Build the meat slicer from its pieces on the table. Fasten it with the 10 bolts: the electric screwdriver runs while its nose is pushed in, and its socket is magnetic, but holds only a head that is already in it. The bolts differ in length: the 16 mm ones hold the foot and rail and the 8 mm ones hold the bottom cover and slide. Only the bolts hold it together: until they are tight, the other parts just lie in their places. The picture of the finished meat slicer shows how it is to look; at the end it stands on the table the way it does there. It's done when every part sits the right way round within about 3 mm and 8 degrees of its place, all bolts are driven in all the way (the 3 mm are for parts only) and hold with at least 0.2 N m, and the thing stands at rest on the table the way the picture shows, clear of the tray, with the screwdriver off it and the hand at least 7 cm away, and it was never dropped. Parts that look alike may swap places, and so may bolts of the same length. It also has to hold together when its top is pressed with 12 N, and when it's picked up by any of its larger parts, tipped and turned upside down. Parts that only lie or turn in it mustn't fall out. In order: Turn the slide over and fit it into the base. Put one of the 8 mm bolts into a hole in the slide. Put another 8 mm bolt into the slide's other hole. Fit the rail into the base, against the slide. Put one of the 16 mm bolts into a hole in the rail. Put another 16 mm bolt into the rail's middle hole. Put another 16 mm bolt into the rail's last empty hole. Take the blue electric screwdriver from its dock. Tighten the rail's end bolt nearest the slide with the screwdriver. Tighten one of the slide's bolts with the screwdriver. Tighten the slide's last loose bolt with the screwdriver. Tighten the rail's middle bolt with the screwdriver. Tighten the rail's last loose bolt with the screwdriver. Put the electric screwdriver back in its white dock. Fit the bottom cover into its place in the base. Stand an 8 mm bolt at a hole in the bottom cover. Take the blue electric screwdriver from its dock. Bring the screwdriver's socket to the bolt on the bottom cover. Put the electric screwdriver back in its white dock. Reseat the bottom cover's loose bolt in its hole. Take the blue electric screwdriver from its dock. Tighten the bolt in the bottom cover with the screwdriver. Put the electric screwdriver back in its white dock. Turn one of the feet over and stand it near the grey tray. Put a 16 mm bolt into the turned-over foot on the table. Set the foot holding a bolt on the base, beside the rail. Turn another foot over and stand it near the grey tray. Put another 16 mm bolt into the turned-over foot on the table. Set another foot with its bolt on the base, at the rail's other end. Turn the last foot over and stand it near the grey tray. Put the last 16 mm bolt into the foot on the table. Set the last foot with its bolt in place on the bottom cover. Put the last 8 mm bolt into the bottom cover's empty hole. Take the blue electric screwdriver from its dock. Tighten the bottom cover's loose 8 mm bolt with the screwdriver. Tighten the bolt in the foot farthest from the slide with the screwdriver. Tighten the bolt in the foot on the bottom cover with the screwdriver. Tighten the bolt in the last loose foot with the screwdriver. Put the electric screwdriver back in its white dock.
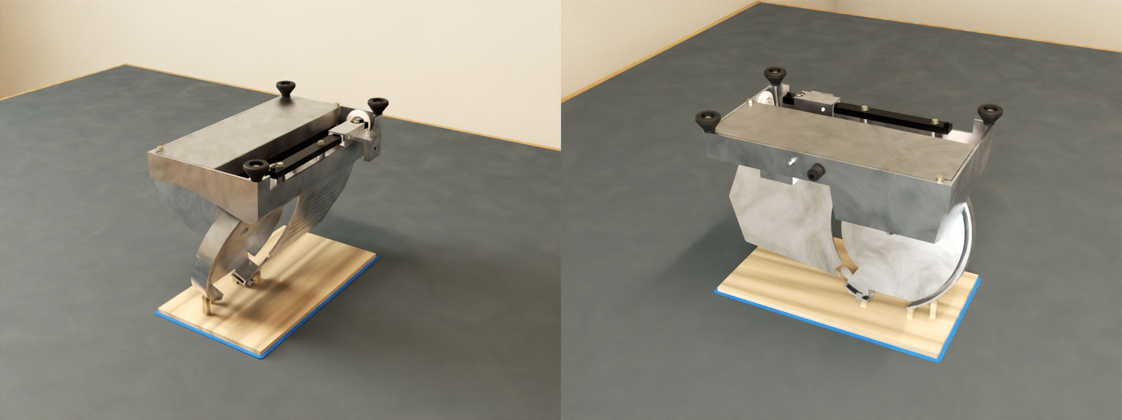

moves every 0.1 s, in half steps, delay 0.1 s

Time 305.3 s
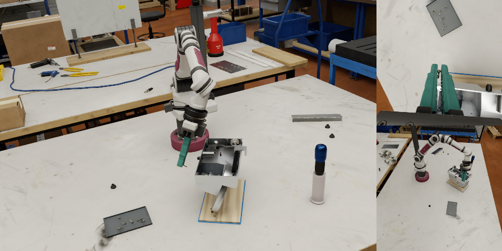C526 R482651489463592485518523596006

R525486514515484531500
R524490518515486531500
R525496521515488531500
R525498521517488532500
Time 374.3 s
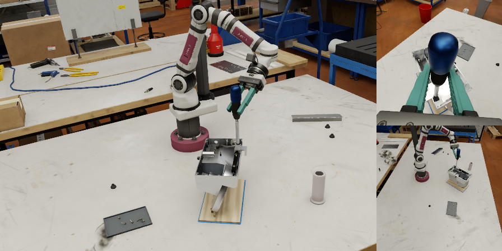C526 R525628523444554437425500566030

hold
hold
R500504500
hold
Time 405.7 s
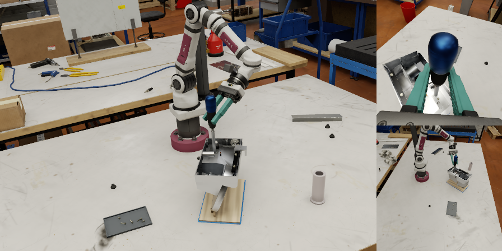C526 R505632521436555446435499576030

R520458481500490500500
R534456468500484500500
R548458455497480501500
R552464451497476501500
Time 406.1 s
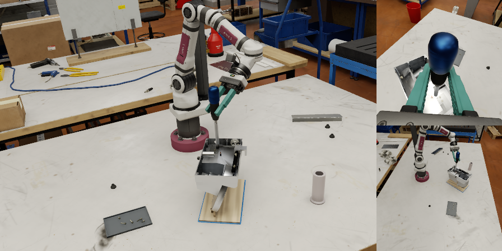C526 R510623516441555441429499570030

R551472453497474501500
R543484460498478499500
R533494470498484499500
R520502484500490500500
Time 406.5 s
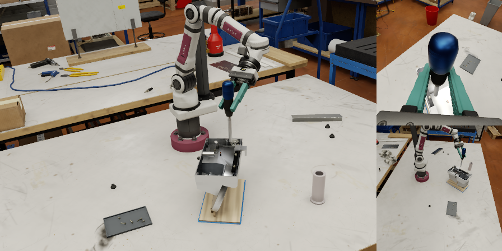C526 R520618508450555433419499559030

R510508494
R504506497
hold
hold
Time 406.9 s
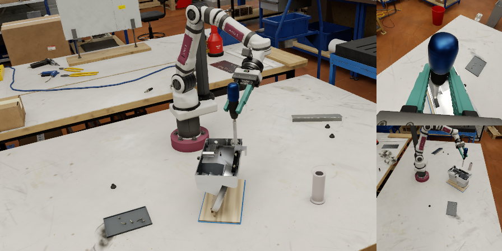C526 R522619505453555431417499556030

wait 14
R500502500
R500506500
R500514500
R500524500
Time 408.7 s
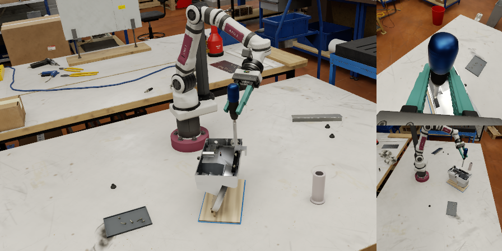C526 R522620505453555431417499556030

R497530501
R497528501
R498522499
R501516498
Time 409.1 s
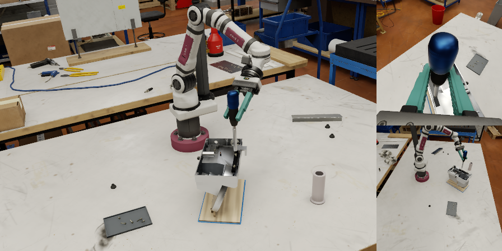C526 R522627505453555431417499556030

R500510500
R502506501
hold
hold
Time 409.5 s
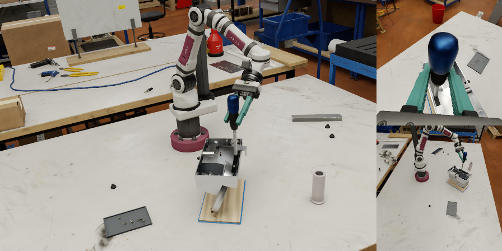C526 R522629505453555431417499556030

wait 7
R500502500
R500504500
R500506500
hold
hold
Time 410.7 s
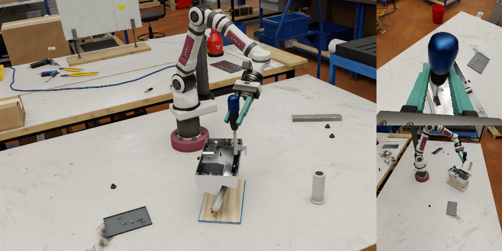C526 R522629505453555431417499556030

R500504500
R500506500
hold
hold
hold
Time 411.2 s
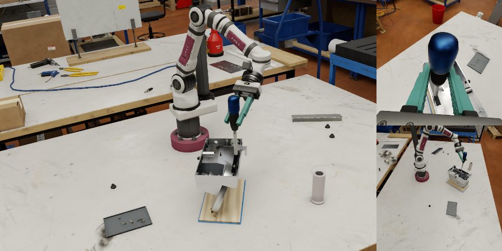C526 R522629505453555431417499556030

hold
hold
R500506500
hold
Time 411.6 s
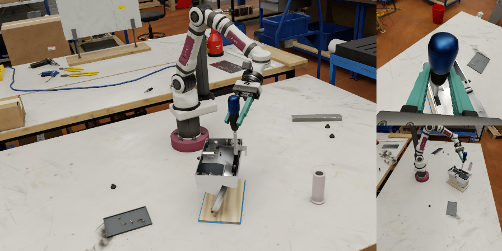C526 R522629505453555431417499556030

hold
hold
hold
hold
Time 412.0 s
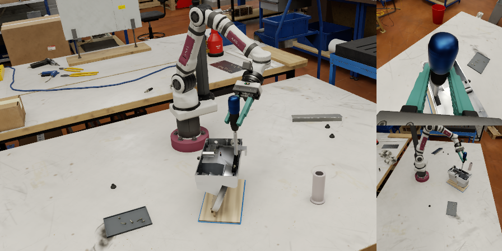C526 R522630505453555431417499556030

hold
hold
R498506499
hold
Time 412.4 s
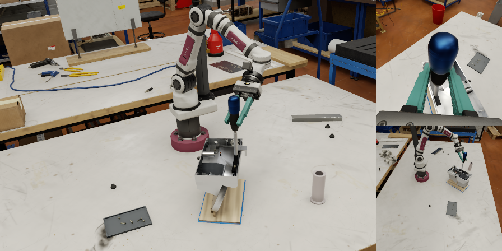C526 R522630505453555431417499556030

hold
hold
R500506500
hold
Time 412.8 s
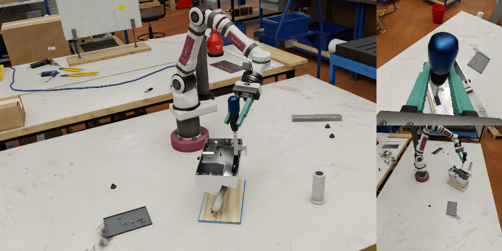C526 R522630505453555431417499556030

hold
hold
hold
R498506499
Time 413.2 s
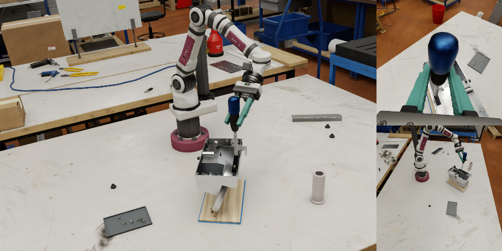C526 R522630505453555431417499556030

hold
hold
hold
hold
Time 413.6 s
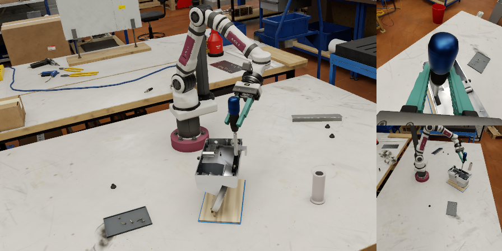C526 R522630505453555431417499556030

R500506500
hold
hold
hold
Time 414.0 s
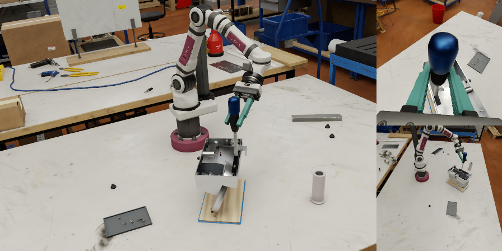C526 R522630505453555431417499556030

hold
hold
hold
hold
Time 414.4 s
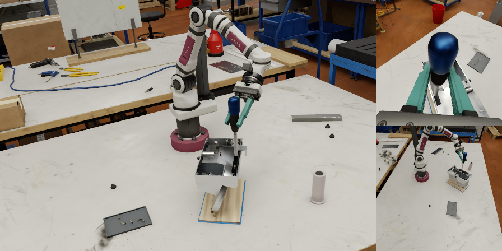C526 R522631505453555431417499556030

R498506499
hold
hold
hold
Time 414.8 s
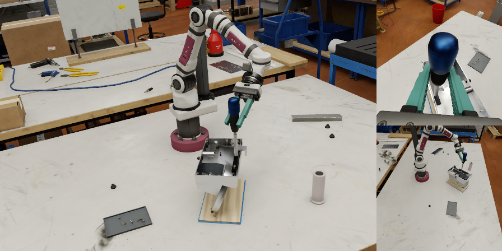C526 R522631505453555431417499556030

hold
hold
hold
hold
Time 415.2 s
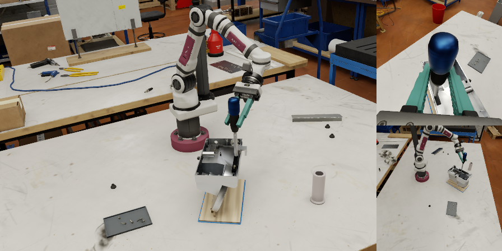C526 R522631505453555431417499556030

hold
R499506502
hold
R500504500
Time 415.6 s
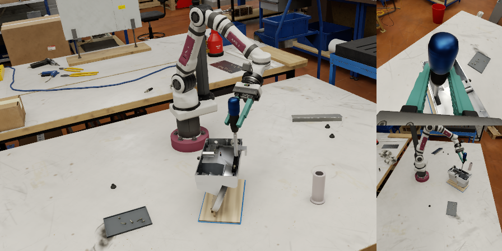C526 R522631505453555431417499556030

hold
hold
hold
R498506499
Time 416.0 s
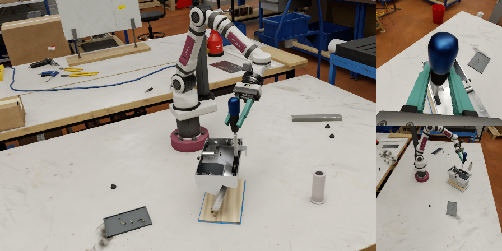C526 R522631505453555431417499556030

hold
hold
hold
hold
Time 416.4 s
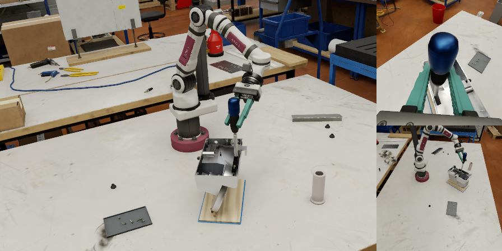C526 R522631505453555431417499555030

hold
R500506500
hold
hold
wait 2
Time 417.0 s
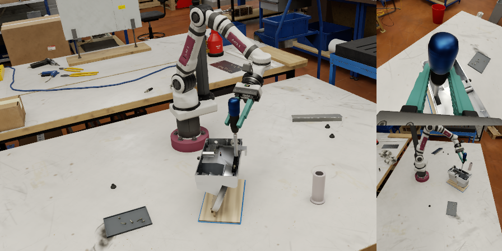C526 R522631505453555431417499556030

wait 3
R498502499
R498498499
R500492500
R498484499
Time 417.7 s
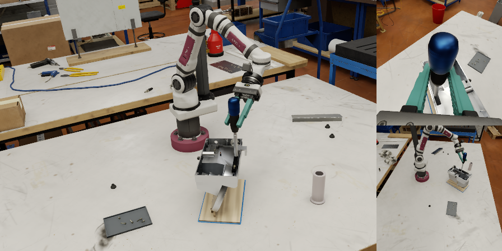C526 R522630505453555431417499556030

R499472490
R497462480
R496458466
R492458452497500501500
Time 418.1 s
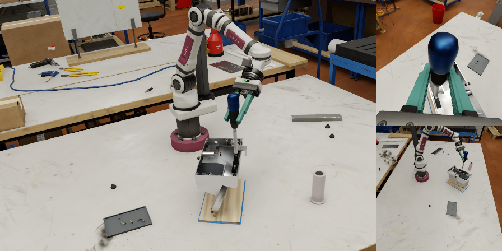C526 R522624502453555431417499556030

R489464446
R489474446
R490488456
R491496470
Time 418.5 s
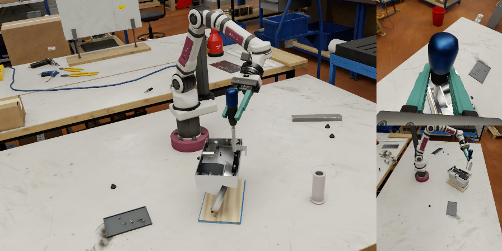C526 R520618492453555431417499556030

R496504486
R500506496
R500504500
hold
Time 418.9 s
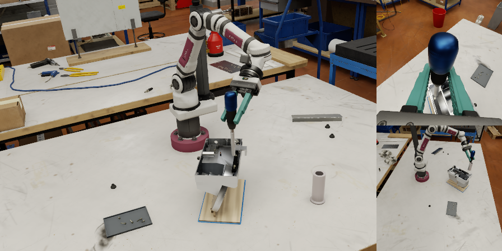C526 R519619488453554431417499556030

hold
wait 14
R500500500
R500506500
R502514501
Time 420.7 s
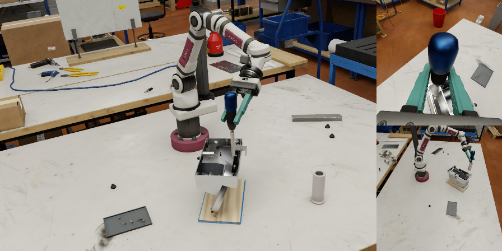C526 R519619488453554431417499556030

R503522499
R503528499
R500530500
R502526501
